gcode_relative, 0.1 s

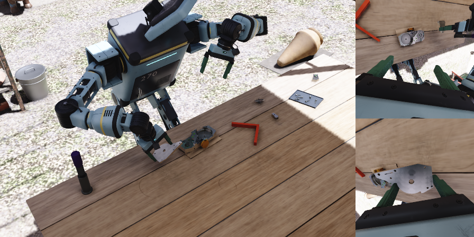R 508 -244 101, 0 38 -93, 7 -92 -38, 88. L 435 106 308, -1 -47 -88, -33 -83 45, 106. Base. Camera 1667 -842 1288, -67 40 -62, 57 82 -8

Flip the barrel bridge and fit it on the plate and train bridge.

T1 G91 G1 X-1.2 Y10.5 Z4.6 A3.1 B1.0 C-1.8 S78.2
T2 G91 G1 X2.0 Y-2.9 Z-5.6 A-3.5 B-1.3 C-2.1 S106.2
